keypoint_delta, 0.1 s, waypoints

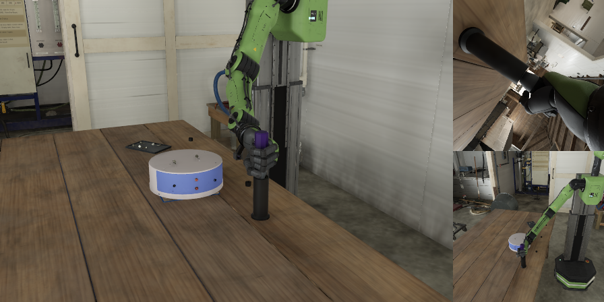R 53 354 970, -44 11 -89, 90 12 -43, 0, tips 35 63 103, 20 36 69, 6 36 69, -9 32 65. Base. Camera 508, 0 31 95, 100 1 0

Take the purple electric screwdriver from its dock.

R498487499498499501506500498t499504498i501509486m500507486r500510483 B500500500
